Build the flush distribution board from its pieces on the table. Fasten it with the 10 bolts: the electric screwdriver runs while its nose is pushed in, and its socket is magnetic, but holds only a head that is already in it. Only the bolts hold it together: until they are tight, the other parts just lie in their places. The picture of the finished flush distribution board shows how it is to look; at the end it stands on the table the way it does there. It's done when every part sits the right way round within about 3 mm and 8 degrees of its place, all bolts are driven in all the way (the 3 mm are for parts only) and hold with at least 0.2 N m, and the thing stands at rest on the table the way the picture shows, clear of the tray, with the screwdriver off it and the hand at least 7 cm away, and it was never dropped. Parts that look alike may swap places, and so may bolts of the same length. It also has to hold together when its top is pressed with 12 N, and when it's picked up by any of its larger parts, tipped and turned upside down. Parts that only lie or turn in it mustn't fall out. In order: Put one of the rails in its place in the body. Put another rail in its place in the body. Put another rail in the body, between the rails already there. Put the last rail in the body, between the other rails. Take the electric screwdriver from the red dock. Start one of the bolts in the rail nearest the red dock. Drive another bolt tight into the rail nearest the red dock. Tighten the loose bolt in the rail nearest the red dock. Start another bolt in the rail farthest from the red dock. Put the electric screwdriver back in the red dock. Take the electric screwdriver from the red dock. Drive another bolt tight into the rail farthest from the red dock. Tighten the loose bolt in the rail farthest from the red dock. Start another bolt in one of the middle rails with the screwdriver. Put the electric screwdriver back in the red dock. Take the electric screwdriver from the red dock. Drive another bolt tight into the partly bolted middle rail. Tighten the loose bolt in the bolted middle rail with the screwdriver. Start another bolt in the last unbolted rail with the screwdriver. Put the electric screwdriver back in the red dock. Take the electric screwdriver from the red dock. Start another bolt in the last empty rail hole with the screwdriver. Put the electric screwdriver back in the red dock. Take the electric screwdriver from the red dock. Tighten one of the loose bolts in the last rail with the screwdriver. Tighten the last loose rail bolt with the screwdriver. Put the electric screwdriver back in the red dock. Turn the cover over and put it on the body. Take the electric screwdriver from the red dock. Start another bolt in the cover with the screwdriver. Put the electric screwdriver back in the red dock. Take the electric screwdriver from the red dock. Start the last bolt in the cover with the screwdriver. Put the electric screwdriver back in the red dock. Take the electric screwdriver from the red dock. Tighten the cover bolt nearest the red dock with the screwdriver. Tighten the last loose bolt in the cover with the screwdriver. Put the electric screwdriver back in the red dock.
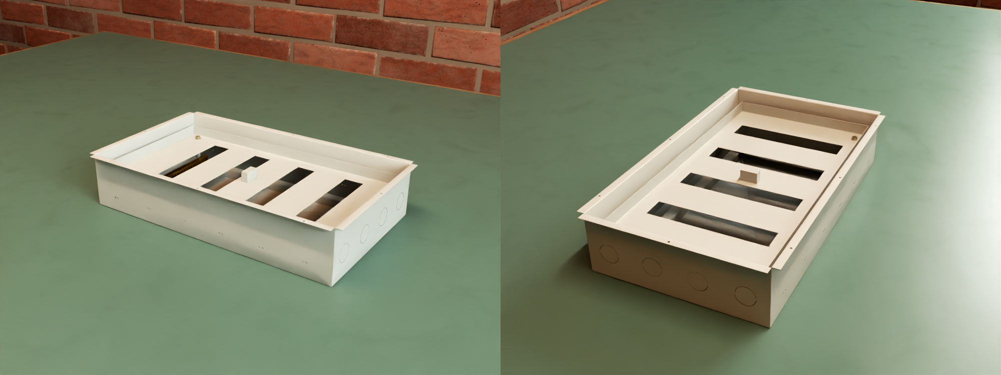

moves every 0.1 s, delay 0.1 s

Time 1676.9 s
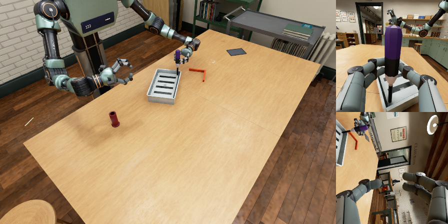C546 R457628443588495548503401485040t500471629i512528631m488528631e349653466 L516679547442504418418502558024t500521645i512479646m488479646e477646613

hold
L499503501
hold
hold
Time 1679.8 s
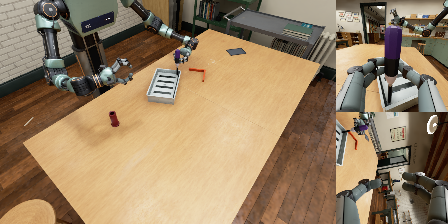C546 R457628443588495548503401485040t500471629i512528631m488528631e349653466 L516679547447505415415501553024t500521645i512479646m488479646e474648617

L499498500500503500500
L499497499500503500500
hold
L499495500500501500500
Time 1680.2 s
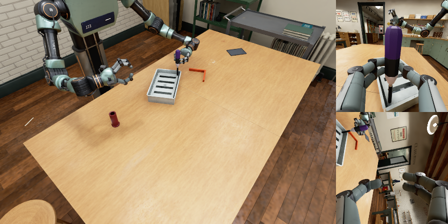C546 R458628443588495548503401485040t500471629i512528631m488528631e349653466 L516679547444505417417501556024t500521645i512479646m488479646e476647616

hold
L498495500
L498497500
hold
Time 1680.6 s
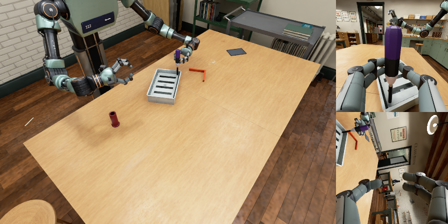C546 R457628443588495548503401485040t500471629i512528631m488528631e349653466 L516677547443505418418501557024t500521645i512479646m488479646e476647616

hold
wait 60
L499496501
L499494501
L498489500
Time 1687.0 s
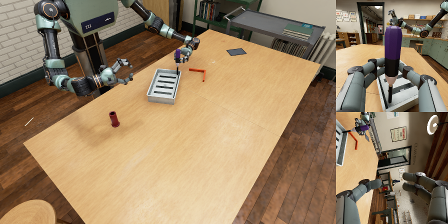C546 R458628443588495548503401485040t500471629i512528631m488528631e349653466 L516677547443505418418501557024t500521645i512479646m488479646e476647616

L498482499
L498477499
L498475500499501500500
L498479500
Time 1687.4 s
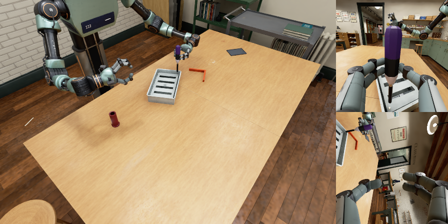C546 R457628443588495548503401485040t500471629i512528631m488528631e349653466 L516669546443505418418501557024t500521645i512479646m488479646e475646620

L499487501
L499493502
L499496502
hold
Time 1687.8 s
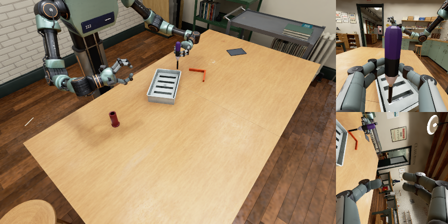C546 R458628443588495548503401485040t500471629i512528631m488528631e349653466 L516665547443504418418501557024t500521645i512479646m488479646e475645622

hold
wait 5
B500498500
B499491500
B497480500
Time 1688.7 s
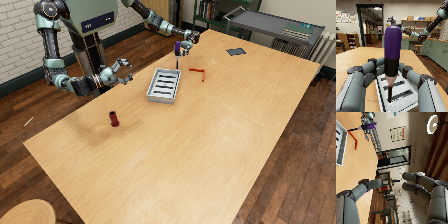C546 R457628443588495548503401485040t500471629i512528631m488528631e349653466 L516665547443504418418501557024t500521645i512479646m488479646e475645622

B494468500
B493457500
B492448500
B491442500
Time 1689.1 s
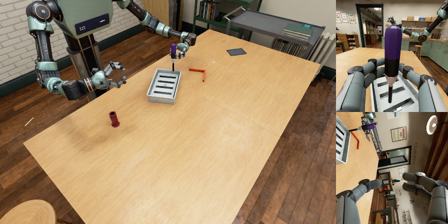C546 R448628435588495548503401485040t500471629i512528631m488528631e338653458 L506665539443504418418501557024t500521645i512479646m488479646e465645614

B490439500
B490438501
B490437501
B491442500
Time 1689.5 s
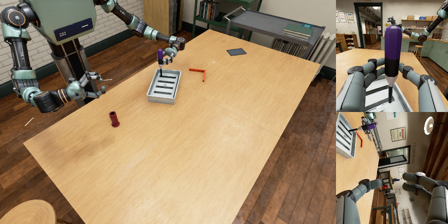C546 R427628417588495548503401485040t500471629i512528631m488528631e318653440 L485665521443504418418501557024t500521645i512479646m488479646e444645596

B491448500
B492455500
B494464500
B496475500
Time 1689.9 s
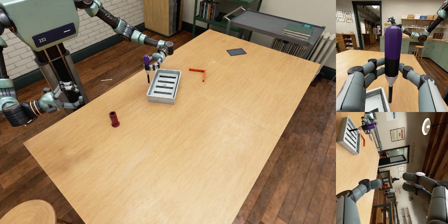C546 R408628401588495548502401485040t500471629i512528631m488528631e300653425 L466664505443504418418501557024t500521645i512479646m488479646e426645581

B498487500
L502500503500500500500
hold
hold
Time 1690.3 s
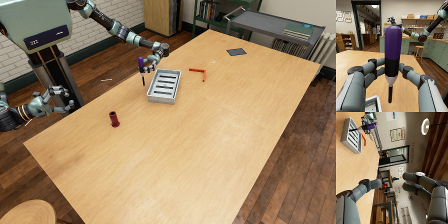C546 R402628397588495548502401485040t500471629i512528631m488528631e294653420 L460664501443505418418501557024t500521645i512479646m488479646e420645576

L498498500
hold
hold
hold
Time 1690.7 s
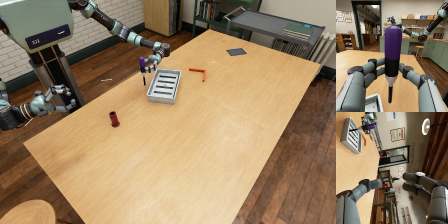C546 R403628398588495548503401485040t500471629i512528631m488528631e294653420 L461665501443504418418501557024t500521645i512479646m488479646e420645577

hold
hold
hold
hold
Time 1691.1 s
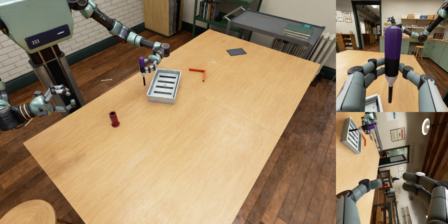C546 R403628397588495548503401485040t500471629i512528631m488528631e294653420 L461665501443504418418501557024t500521645i512479646m488479646e420645577

hold
hold
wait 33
L498498500
L496498496
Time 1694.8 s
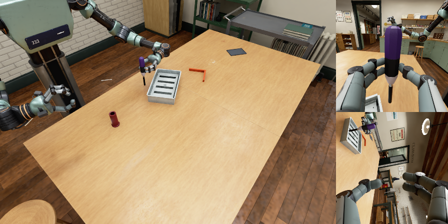C546 R403628397588495548503401485040t500471629i512528631m488528631e294653420 L461665501443505418418501557024t500521645i512479646m488479646e420645577

L492498490500501501500
L486497480501502501500
L481495472501502501500
L476493465500503500500
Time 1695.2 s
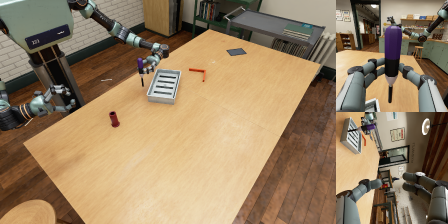C546 R403628398588495548503401485040t500471629i512528631m488528631e294653420 L458664497442504419419500558024t500521645i512479646m488479646e419647575

L473491462500503499500
L471489461499503499500
L471488463499503498500
L471486463499502498500
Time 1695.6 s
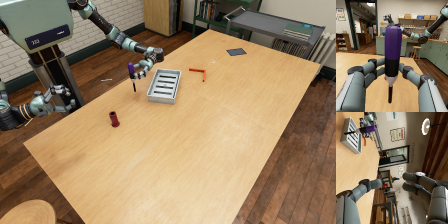C546 R403628397588495548503401485040t500471629i512528631m488528631e294653420 L447661480438504422422501562024t500521645i512479646m488479646e414653567

L471485463498501498500
L472486462498500497500
L472486460498499498500
L473490460498498499500
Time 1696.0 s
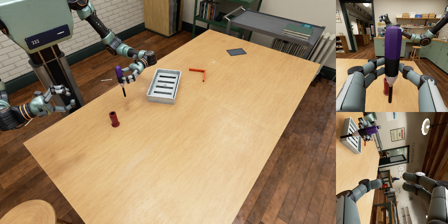C546 R403628397588495548503401485040t500471629i512528631m488528631e294653420 L434656463437505423423505564024t500521645i512479646m488479646e407658556

L475496460499497500500
L479501463500496502500
L483505470501497503500
L488506480501498503500
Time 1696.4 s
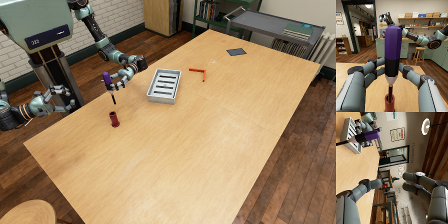C546 R403628397588495548503401485040t500471629i512528631m488528631e294653420 L424654445440504420421505560024t500521645i512479646m488479646e398661543

L493505489501498502500
L497503496
hold
hold
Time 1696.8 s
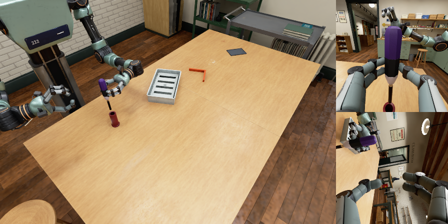C546 R403628397588495548503401485040t500471629i512528631m488528631e294653420 L420657439442503419419502558024t500521645i512479646m488479646e393661538

hold
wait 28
L500500501
L500503501
L500508502
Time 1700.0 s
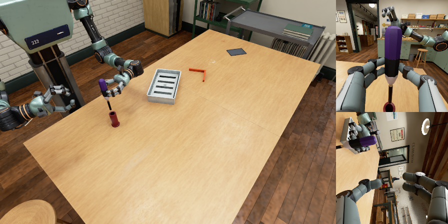C546 R403628397588495548503401485040t500471629i512528631m488528631e294653420 L421657439442503419419502558024t500521645i512479646m488479646e394661538

L501516502
L501522502
L500527502
L500530502
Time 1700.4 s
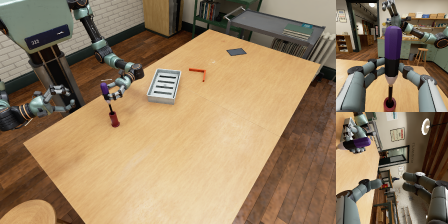C546 R403628397588495548503401485040t500471629i512528631m488528631e294653420 L421664439442503419419502558024t500521645i512479646m488479646e394661538

L500530501
L499527501
L499522501
L499514501
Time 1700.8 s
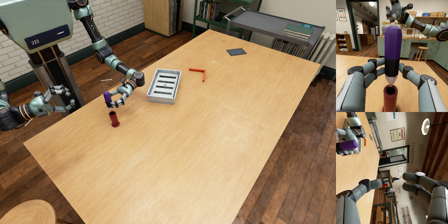C546 R403628397588495548503401485040t500471629i512528631m488528631e294653420 L421678439442503419419502558024t500521645i512479646m488479646e395661537

L499508501
L500503501
L500500501
hold
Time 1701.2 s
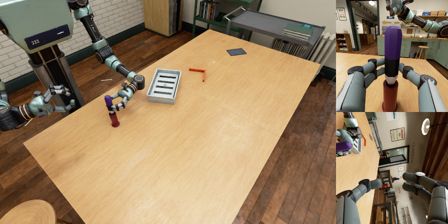C546 R403628397588495548503401485040t500471629i512528631m488528631e294653420 L421683439442503419419502558024t500521645i512479646m488479646e395660536

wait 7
L499499501
L499500501
L499502501
L499503501
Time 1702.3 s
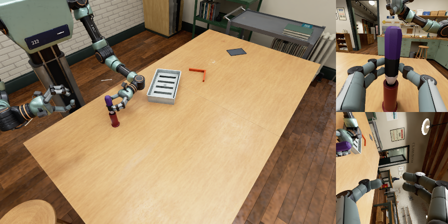C546 R403628397588495548503401485040t500471629i512528631m488528631e294653420 L421683439442504419419502558024t500521645i512479646m488479646e395660536

L499504501
L500505501
L500504501
L500502501
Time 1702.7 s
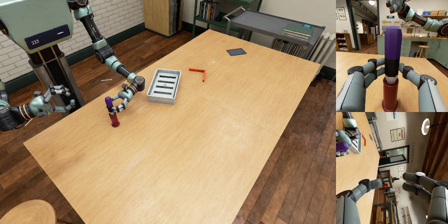C546 R403628397588495548503401485040t500471629i512528631m488528631e294653420 L421686439442503419419502558024t500521645i512479646m488479646e396660536

hold
Lt500485494i500511496m500512496
Lt500496499i500503499m500503499
Lt500501500i500499500m500499500
Lt500502500i500498500m500498500
Lt500503500i500497500m500497500
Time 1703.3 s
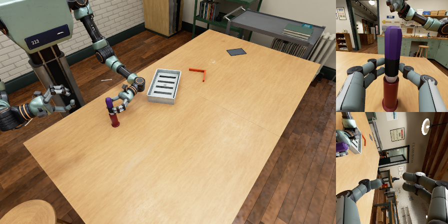C546 R403628397588495548503401485040t500471629i512528631m488528631e294653420 L421687439442503419419502558028t500522646i512478646m488478646e396660535

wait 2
Lt500502500
Lt500506499i500495500m500495500
Lt500510499i500491500m500491500
Lt500509500
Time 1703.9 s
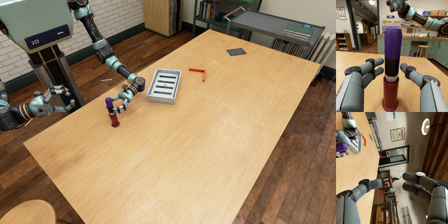C546 R403628397588495548503401485040t500471629i512528631m488528631e294653420 L421687439442503419419502558038t500528645i512473646m488473646e396660535

Li500494500m500494500
hold
hold
Lt500506500i500494500m500494500
hold
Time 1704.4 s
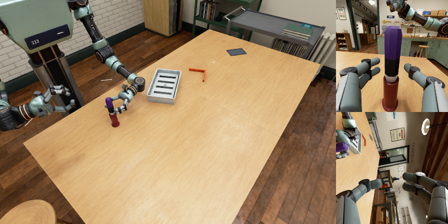C546 R403628397588495548503401485040t500471629i512528631m488528631e294653420 L421687439442503419419502558052t500535646i512466646m488466646e396660535

hold
hold
hold
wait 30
L499500500
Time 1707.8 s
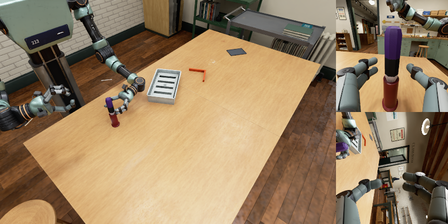C546 R403628397588495548503401485040t500471629i512528631m488528631e294653420 L421687439442503419419502558063t500541646i512461646m488461646e396660535

hold
L499500500t500495500i500505500m500505500
hold
Lt500495500i500505500
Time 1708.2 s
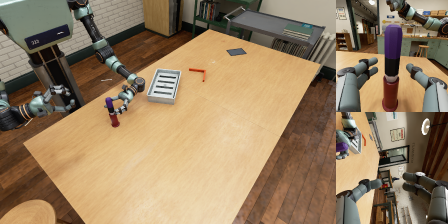C546 R403628397588495548503401485040t500471629i512528631m488528631e294653420 L421687439442503419419502558059t500539646i512462646m488463646e396660535

Lt500495500i500505500m500505500
Lt500495500i500505500m500504500
Lt500495500i500505500m500505500
Lt500495500i500505500m500504500
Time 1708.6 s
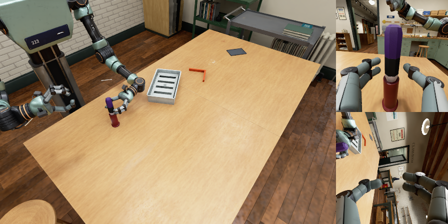C546 R403628397588495548503401485040t500471629i512528631m488528631e294653420 L421687439442503419419502558048t500533646i512468646m488468646e396660535

Lt500495500i500505500m500504500
Lt500495500i500505500m500504500
Lt500495500i500505500m500504500
Lt500495500i500505500m500504500
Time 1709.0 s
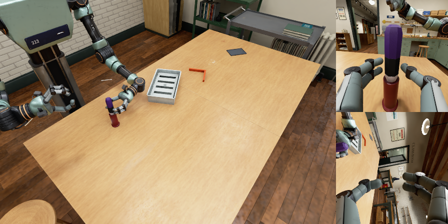C546 R403628397588495548503401485040t500471629i512528631m488528631e294653420 L421687439442503419419502558037t500527646i512474646m488472646e396660535

Lt500495500i500505500m500504500
Lt500495500i500505500m500504500
Lt500495500i500505500m500504500
Lt500500499i500499500m500504501
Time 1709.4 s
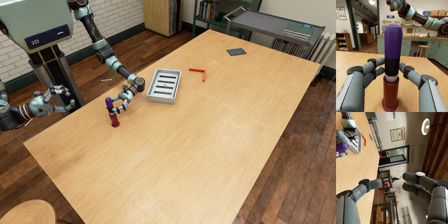C546 R403628397588495548503401485040t500471629i512528631m488528631e294653420 L421687439442503419419502558028t500523646i512478647m488477646e396660535

Lt500500499m500504500
Lt500490497i500508498m500505499
Lt500480493i500515495m500511496
Lt500474489i500520493m500517493
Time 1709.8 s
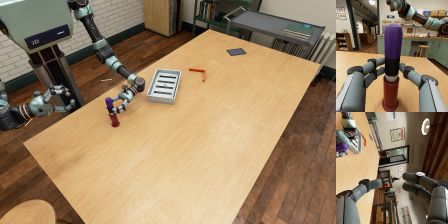C546 R403628397588495548503401485040t500471629i512528631m488528631e294653420 L421687439442503419419502558026t500522645i512478647m488479647e396660535

hold
hold
hold
Lt500477490
hold
hold
hold
Lm500517494
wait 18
Lm500517493
hold
hold
hold
hold
hold
hold
hold
hold
hold
hold
hold
hold
hold
hold
Lt500477491
hold
hold
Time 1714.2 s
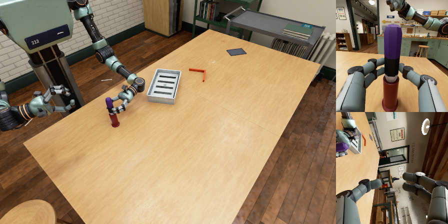C546 R403628397588495548503401485040t500471629i512528631m488528631e294653420 L421687439442503419419502558024t500520645i512479646m488479646e396660535

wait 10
L500497501
L500495501
L500491501
L500487501
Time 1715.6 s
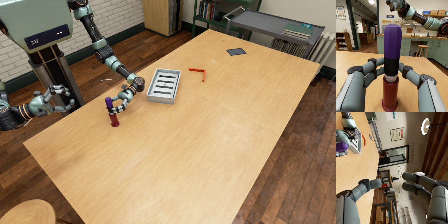C546 R403628397588495548503401485040t500471629i512528631m488528631e294653420 L421687439442504419419502558024t500520645i512479646m488479646e396660535

L499481501i500520493
L498475502
L499469502
L500464502
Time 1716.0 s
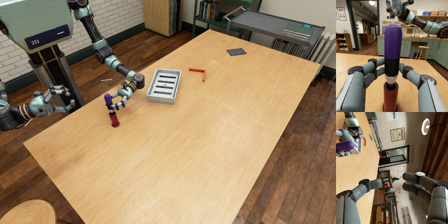C546 R403628397588495548503401485040t500471629i512528631m488528631e294653420 L421679439442504419419502558024t500520645i512479646m488479646e394661537

L500461501
L501461499499500500500
L503459496497500499500
L505458491495500497500
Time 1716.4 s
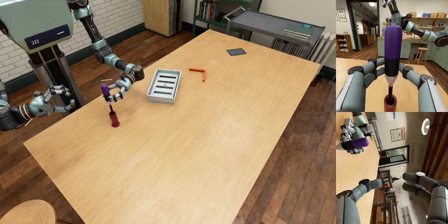C546 R403628397588495548503401485040t500471629i512528631m488528631e294653420 L422663439442504419419502558024t500520646i512479646m488479646e394661538

L507461487493500496500
L508466485491500496500
L507475487492500497500
L504483490494500498500
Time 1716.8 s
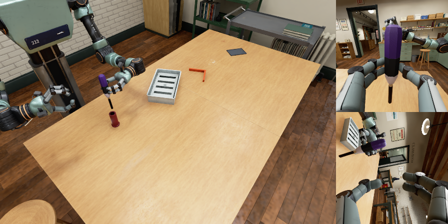C546 R403628397588495548503401485040t500471629i512528631m488528631e294653420 L425647433442499419419512558024t500520646i512479646m488479646e398658533

L501491496496500499500
L500495500i500519493
hold
hold
